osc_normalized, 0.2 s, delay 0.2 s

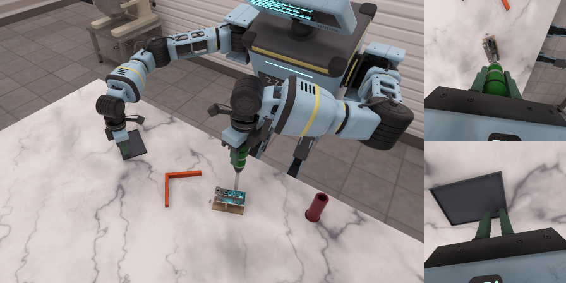R 602 -424 30, -1 0 -100, 47 88 0, 19. L 539 38 236, 0 -1 -100, -99 10 0, 35. Base. Camera 989 261 798, -58 -40 -71, -58 81 1

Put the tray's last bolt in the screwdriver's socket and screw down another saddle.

[0.000, 0.000, 0.000, 0.000, 0.000, 0.000, 0.65, 0.000, 0.000, 0.000, 0.000, 0.000, 0.000, 1.00, 0.000, 0.000, 0.000]
